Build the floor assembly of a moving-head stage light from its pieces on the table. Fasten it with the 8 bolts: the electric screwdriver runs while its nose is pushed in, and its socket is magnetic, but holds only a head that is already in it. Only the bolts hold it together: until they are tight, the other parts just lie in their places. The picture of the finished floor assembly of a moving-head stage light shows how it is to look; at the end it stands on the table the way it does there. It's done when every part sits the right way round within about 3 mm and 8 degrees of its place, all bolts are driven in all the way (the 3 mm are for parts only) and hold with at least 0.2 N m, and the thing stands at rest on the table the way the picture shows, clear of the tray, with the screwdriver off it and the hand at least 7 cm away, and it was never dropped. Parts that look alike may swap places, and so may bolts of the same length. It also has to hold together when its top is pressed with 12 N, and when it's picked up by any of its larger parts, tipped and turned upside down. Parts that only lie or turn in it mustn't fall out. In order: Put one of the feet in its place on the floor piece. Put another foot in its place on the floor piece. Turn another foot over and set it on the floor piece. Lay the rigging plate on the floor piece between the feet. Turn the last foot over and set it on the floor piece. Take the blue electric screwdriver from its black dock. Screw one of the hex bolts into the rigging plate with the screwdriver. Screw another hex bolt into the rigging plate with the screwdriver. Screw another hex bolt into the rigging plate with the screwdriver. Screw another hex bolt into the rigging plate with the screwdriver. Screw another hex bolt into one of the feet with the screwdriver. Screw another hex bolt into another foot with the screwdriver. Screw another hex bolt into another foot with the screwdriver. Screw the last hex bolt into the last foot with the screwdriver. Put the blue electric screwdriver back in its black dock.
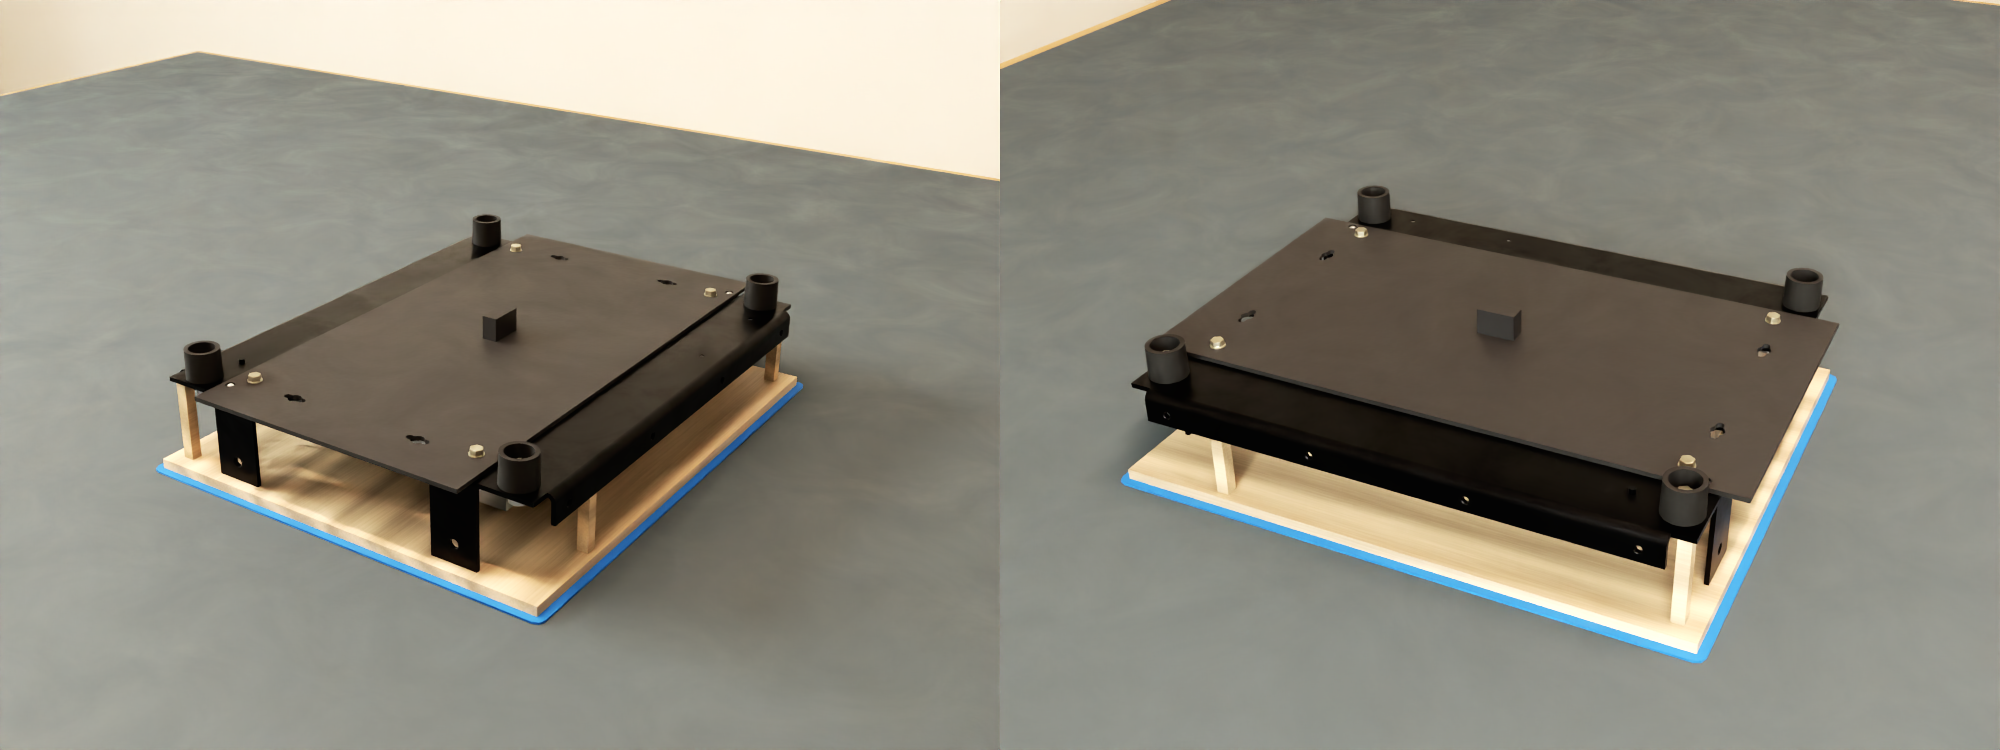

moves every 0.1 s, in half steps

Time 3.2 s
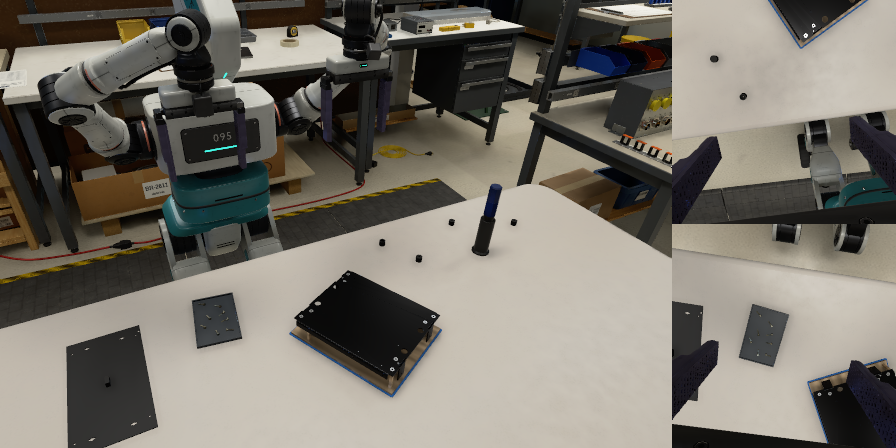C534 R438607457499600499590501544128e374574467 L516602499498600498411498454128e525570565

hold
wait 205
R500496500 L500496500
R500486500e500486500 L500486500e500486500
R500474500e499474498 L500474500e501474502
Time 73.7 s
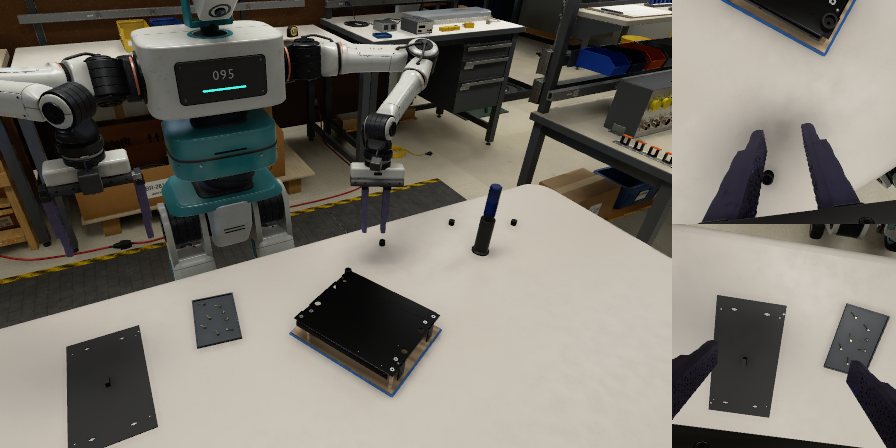C534 R397629425499600499590501544128e326562447 L532667496498599485400497498036e558578572

L543538576522486501500
L533546562520490501500
L521544546513492500500
L510536526508494499500
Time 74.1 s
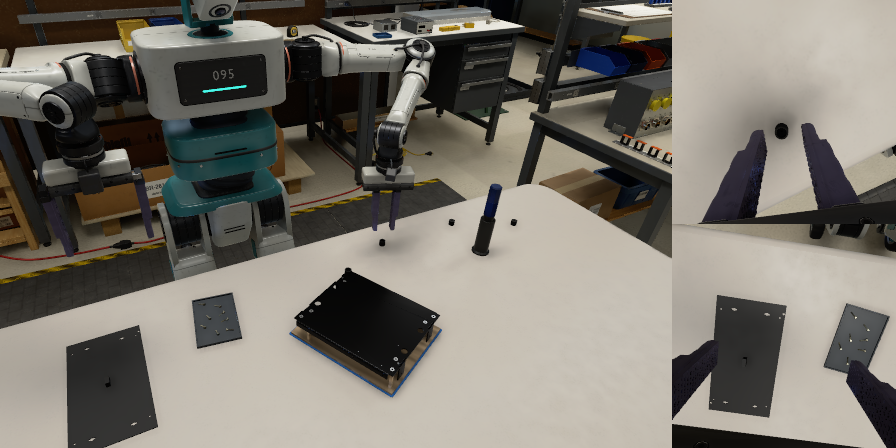C534 R397629425499600499590501544128e326562447 L539676510498600497401497489036e557579578

L503528509
L503518501
L500510500
L498506501
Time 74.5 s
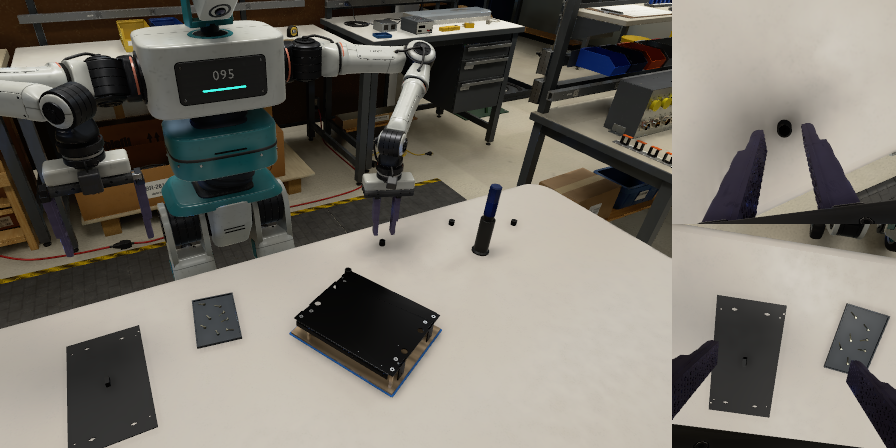C534 R397629425499600499590501544128e326562447 L539680512498600499401498488036e558580576

hold
L500502500
hold
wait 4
L501502502
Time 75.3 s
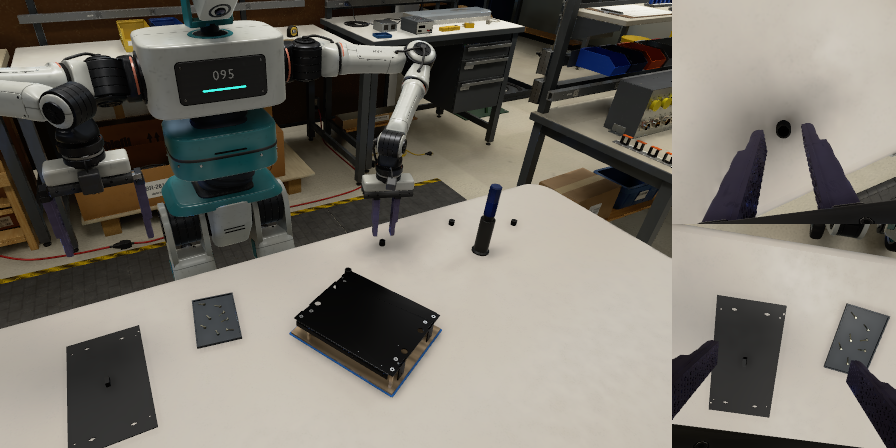C534 R397629425499600499590501544128e326562446 L539681512498600499401498488036e558580576

L501512502e501496496
Re500502500 L501522504
L501528502e502502489
Re501504502 L499530503
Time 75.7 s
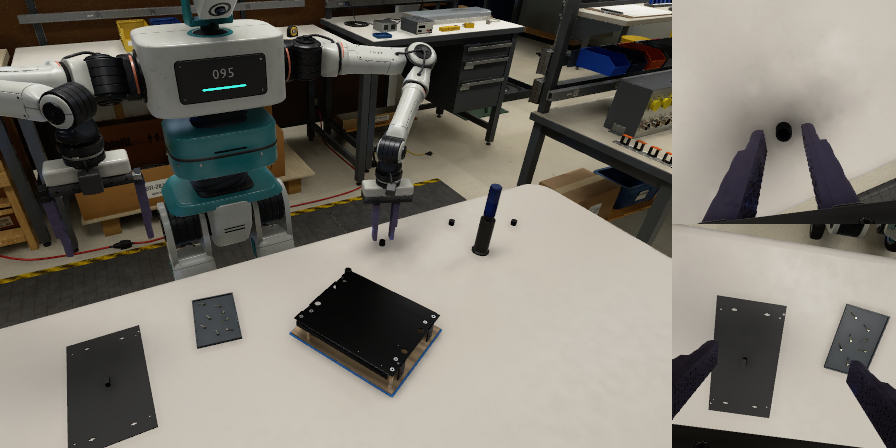C534 R397629425499600499590501544128e326562446 L539685512498600499401498488036e558581575

L500524500e503498486
Re500506500 L501518502
L501508497e502494493
L499508503
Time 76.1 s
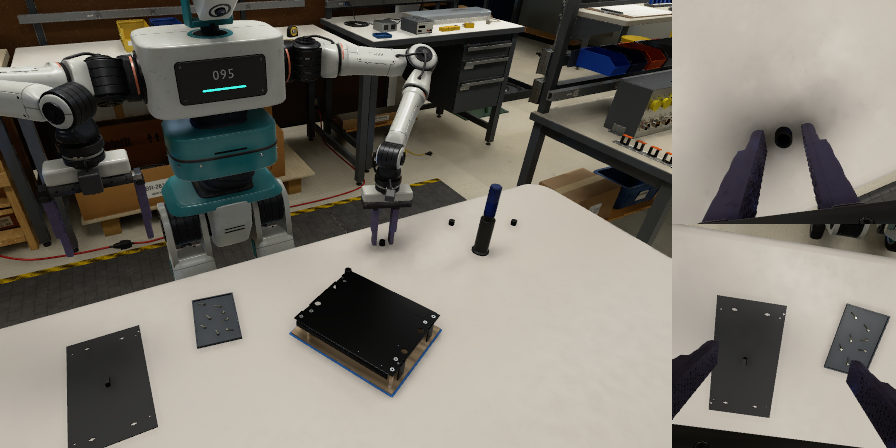C534 R397629424499600499590501544128e326562447 L539689512498600499401498488036e558582573

hold
L500502500
L500500500498500501464
hold
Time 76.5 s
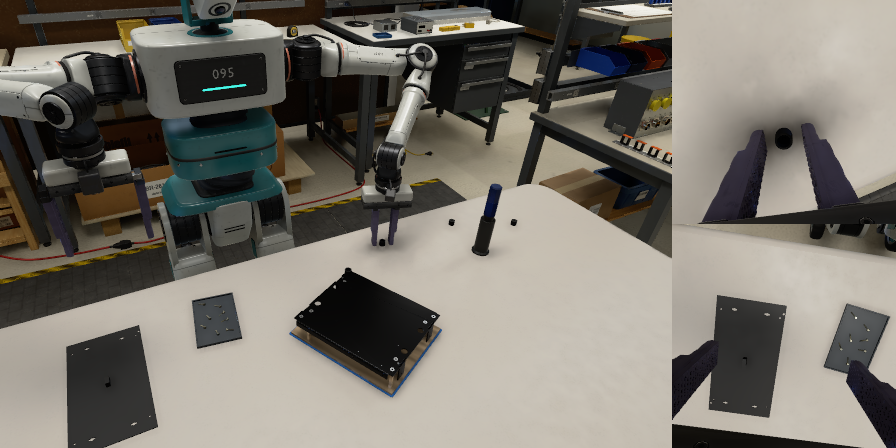C534 R397629425499600499590501544128e326562446 L539689512498600498401497488036e558582573

L500500500500500500500
hold
hold
hold
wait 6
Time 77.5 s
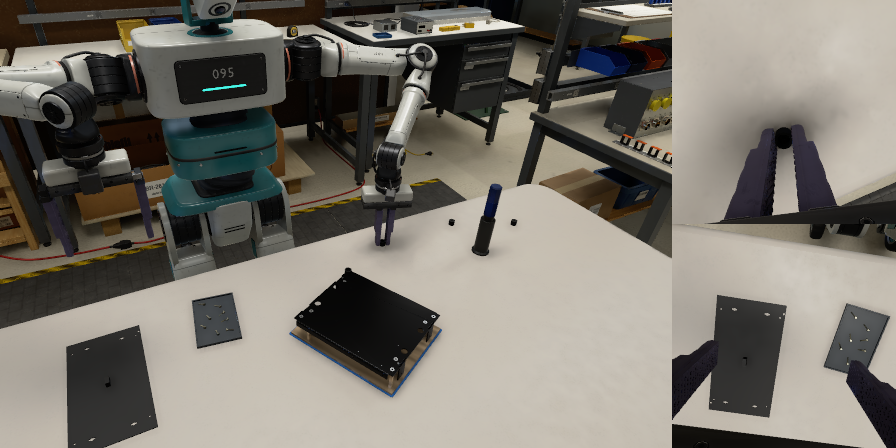C534 R397629425499600499590501544128e326562447 L539689512498600499401497488016e558582573

L500494500
L502478499
L501458497
L496438495
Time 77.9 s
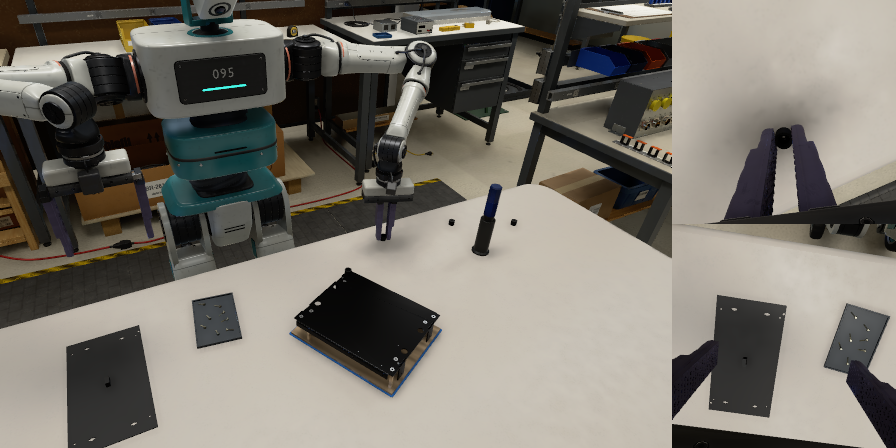C534 R397629425499600499590501544128e326562446 L539683512498600498401498487016e558580575

L490428484
L477432461
L466442442
L459452430
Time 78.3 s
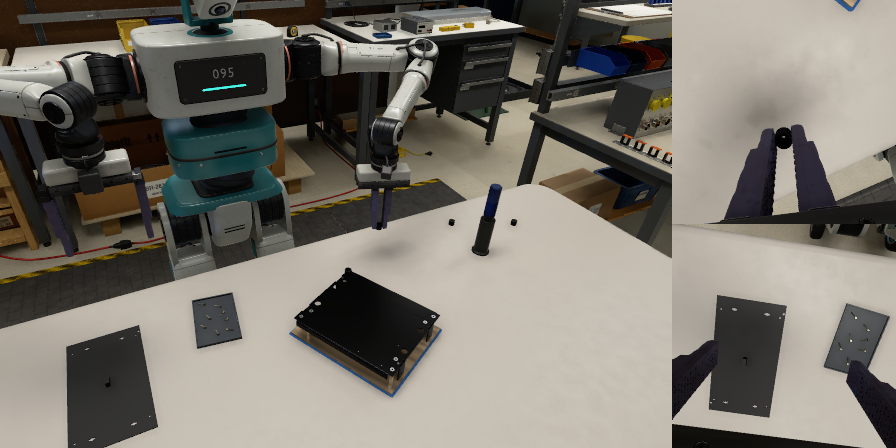C534 R397629425499600499590501544128e326562446 L534668502498600499401498488016e559578571

L455462423e506482406
L454472421
L456482420
L454492421
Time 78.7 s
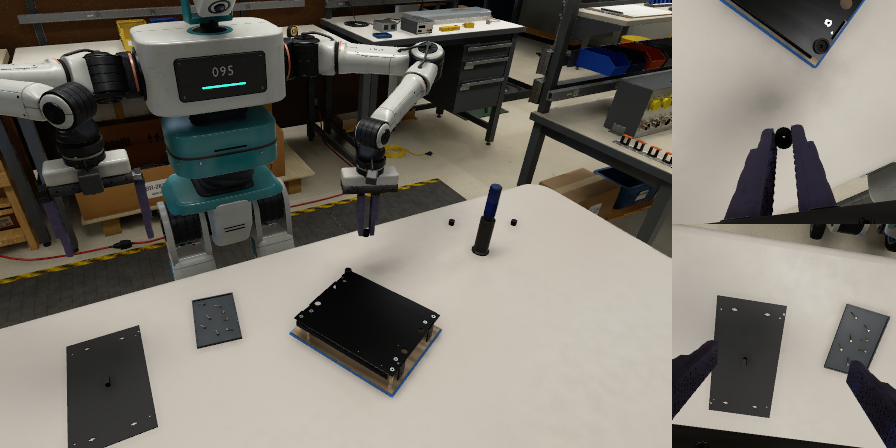C534 R397629425499600499590501544128e326561446 L524663485498600499401498488016e559575550

L451494418e478492404
L448496417
L451496418
L450500416
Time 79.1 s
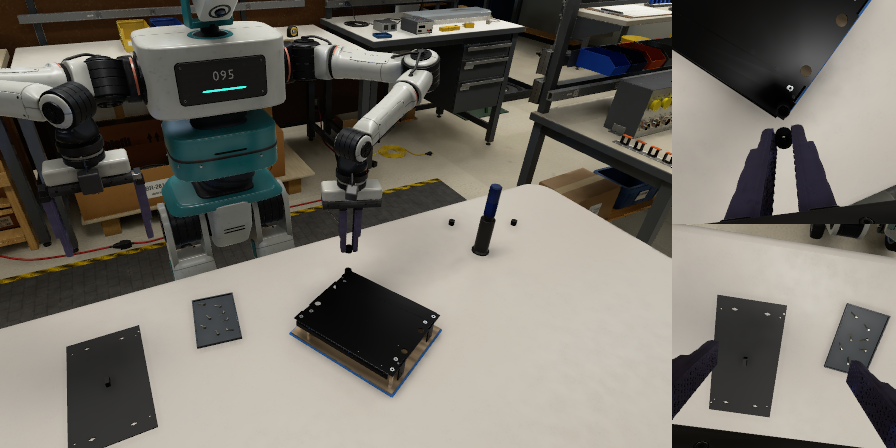C534 R397629424499600499590501544128e326562447 L512662467498600499401498487016e553574529

L450504416
L448504417
L447508419
L449512419
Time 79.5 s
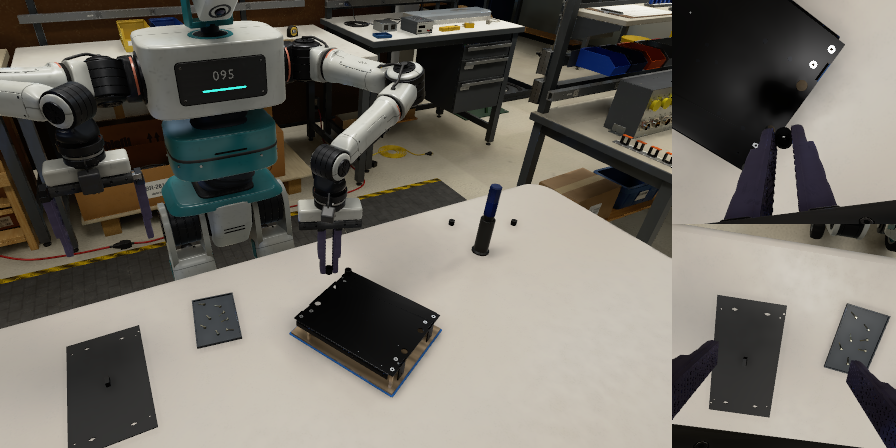C534 R397629425499600499590501544128e326562447 L501664448497600500401497487016e541577511

L452518420
L454522421
L458526426
L467528438
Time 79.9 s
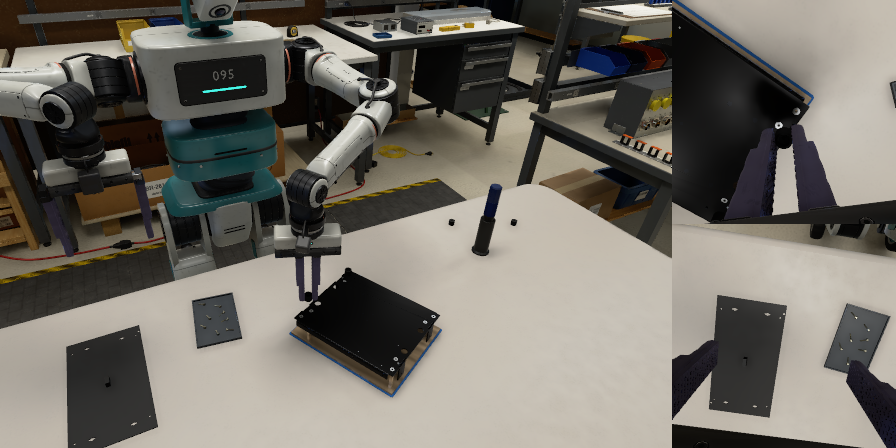C534 R397629425499600499590501544128e326562447 L491669432497600500401497487016e526582497

L477528455
L490526478
L500520494
L502514499
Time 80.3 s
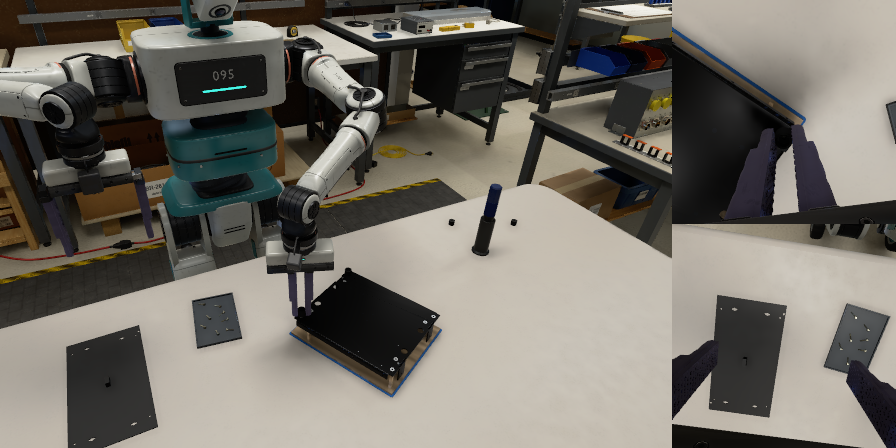C534 R397629425499600499590501544128e326562447 L488674427497600499401497487016e519586493

hold
L500502500
hold
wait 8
L499502504
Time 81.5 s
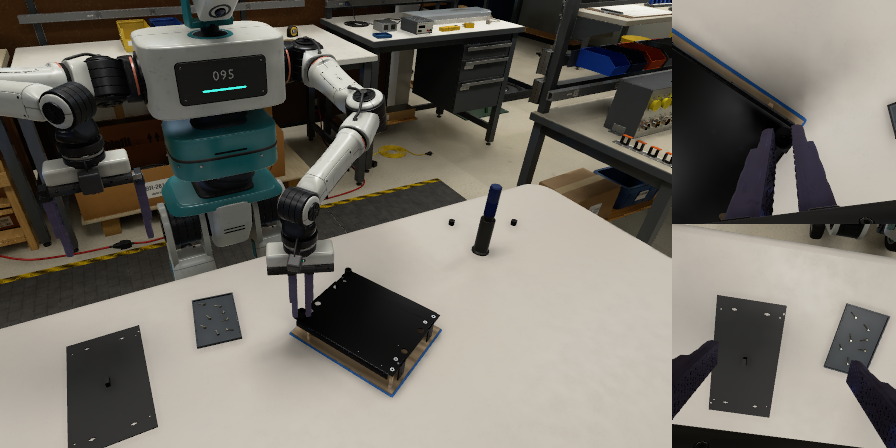C534 R397629425499600499590501544128e326562447 L488674428498600499401497487016e519587493

L498506507
L499510509
L499510509
L498508507
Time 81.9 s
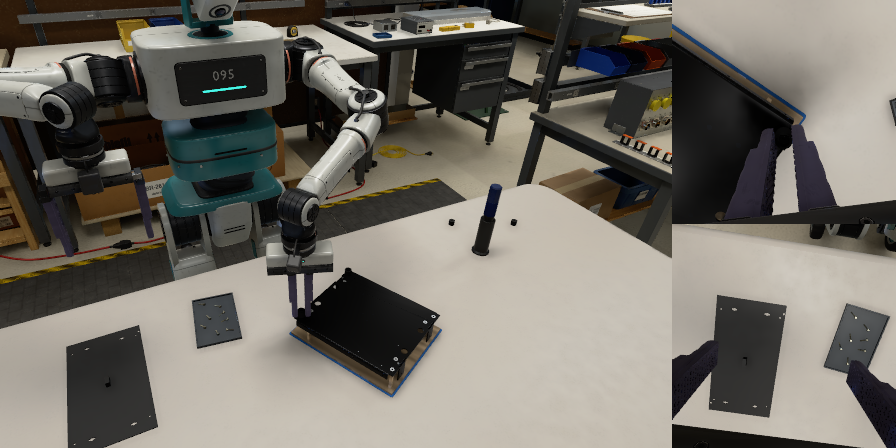C534 R397629425499600499590501544128e326562447 L488676429498600499401497488016e520587493

L499504504
L501504504
L501504502
hold
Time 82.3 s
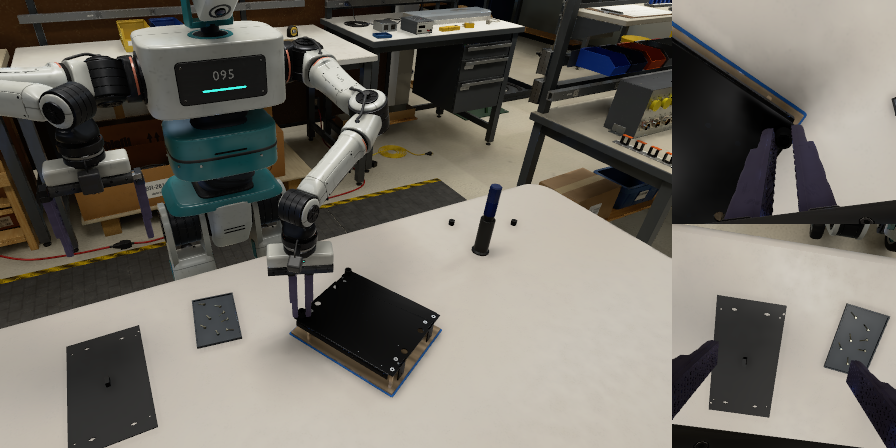C534 R397629425499600499590501544128e326562447 L488677430498600499401497487016e521588494

L499502498
L499504498
L498504501500500500514
hold
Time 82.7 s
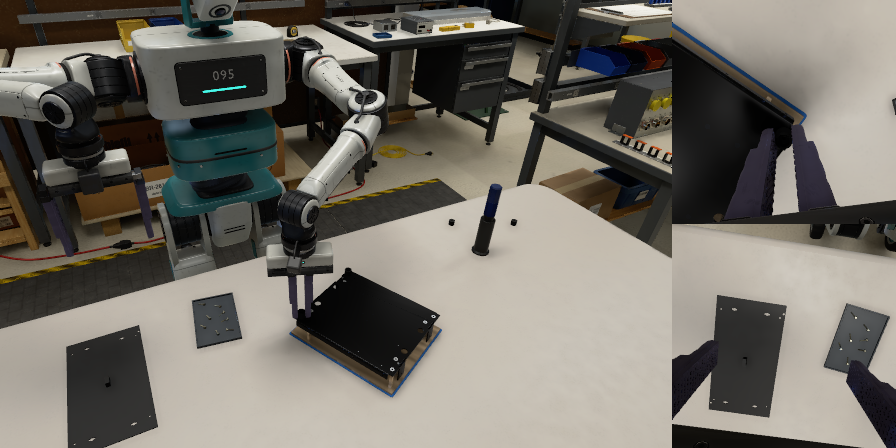C534 R397629425499600499590501544128e326562447 L488677430498600498401498487016e520588494

hold
hold
hold
hold
L500496500
